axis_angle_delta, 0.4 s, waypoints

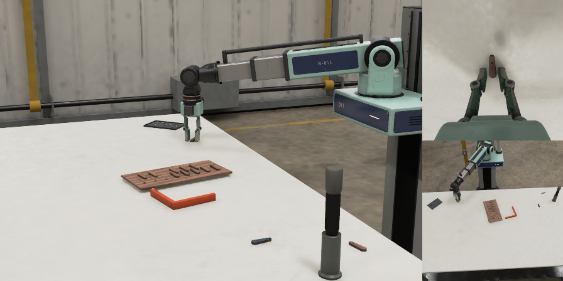R 603 -346 16, 0 0 -100, -82 57 0, 24. Base. Camera 1272 1816 601, -31 -91 -26, -95 33 -1

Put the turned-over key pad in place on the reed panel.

position: -0.1 -0.2 0.0; rotation: -0.84 0.44 -0.33 0.1; gripper: 0.0
base: 0.0 0.0 0.0
